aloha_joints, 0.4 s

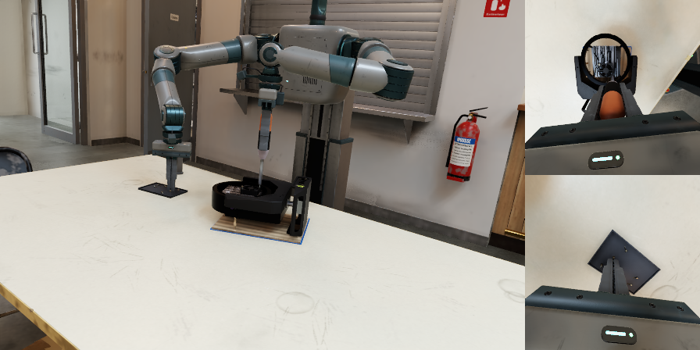R joints 80 30 -115 86 -98 59 22, 621 -192 15, 0 0 -100, 63 -78 0, 2. L joints 76 38 -76 104 -100 97 7, 603 189 238, 0 -1 -100, -84 -54 0, 35. Torso joints 779. Base. Camera 1597 917 475, -78 -57 -26, -60 79 8
[1.334, 0.659, -1.326, 1.807, -1.739, 1.701, 0.117, 0.27, 1.389, 0.522, -2.007, 1.504, -1.718, 1.036, 0.379, 0.01, 0.779, 0.000, 0.000, 0.000]

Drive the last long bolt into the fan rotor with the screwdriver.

[1.328, 0.659, -1.331, 1.805, -1.746, 1.697, 0.115, 0.20, 1.389, 0.522, -2.007, 1.503, -1.717, 1.037, 0.378, 0.00, 0.779, 0.000, 0.000, 0.000]
